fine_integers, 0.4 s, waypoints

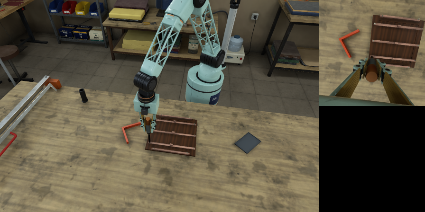R 195 -721 159, 1 0 -100, 77 64 1, 30. Base. Camera 856 -1169 1120, -56 45 -70, 63 78 0
19507,-72121,15890,13328,28357,42,2984,0,0,0

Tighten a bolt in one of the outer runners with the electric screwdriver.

19507,-72108,15512,13329,28342,15,33,0,0,0
